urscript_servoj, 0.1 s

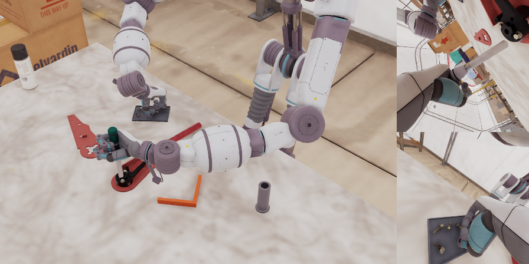R joints 53 51 -72 101 -96 101 46, 429 -294 766, -1 0 -100, -100 -3 1, 0, tips 25 47 132, 28 68 134, 9 56 79. L joints 49 17 -44 71 -50 33 -2, 847 -104 969, 88 -48 3, 48 88 -5, 0, tips 47 -77 128, 30 -52 80, 8 -50 80. Torso joints 546. Base. Camera 1337 900 1970, -52 -54 -66, -70 71 -3
servoj([0.9243, 0.8984, -1.2483, 1.7555, -1.6829, 1.7645, 0.8050]) # right
rq_move(255) # right
set_thumb([0.025, 0.047, 0.132]) # right
set_index([0.028, 0.068, 0.134]) # right
set_middle([0.009, 0.056, 0.079]) # right
servoj([0.8567, 0.2927, -0.7720, 1.2437, -0.8648, 0.5697, -0.0386]) # left
rq_move(255) # left
set_thumb([0.047, -0.077, 0.128]) # left
set_index([0.030, -0.052, 0.080]) # left
set_middle([0.008, -0.050, 0.080]) # left
set_torso([0.546])
set_base([0.000, 0.000, 0.0000])

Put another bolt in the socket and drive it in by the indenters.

servoj([0.9228, 0.8969, -1.2491, 1.7537, -1.6845, 1.7622, 0.8039]) # right
set_thumb([0.025, 0.050, 0.131]) # right
set_index([0.028, 0.065, 0.132]) # right
set_middle([0.009, 0.055, 0.079]) # right
servoj([0.8601, 0.2960, -0.7778, 1.2462, -0.8665, 0.5653, -0.0280]) # left
set_thumb([0.046, -0.080, 0.126]) # left
set_index([0.031, -0.059, 0.074]) # left
